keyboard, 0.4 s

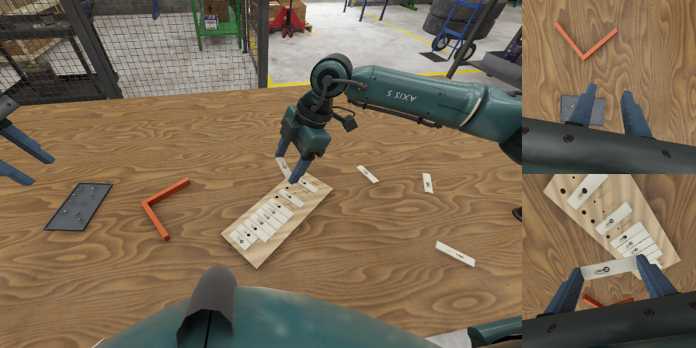R 59 362 376, -29 96 -5, 32 5 -95, 72. L -364 256 261, 30 95 5, -17 11 -98, 34. Base. Camera 487, 0 72 69, 100 0 0

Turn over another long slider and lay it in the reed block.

R> d26 f56 w7 i6 q22 l12 x4 L> a29 r13 s9 k2 j14
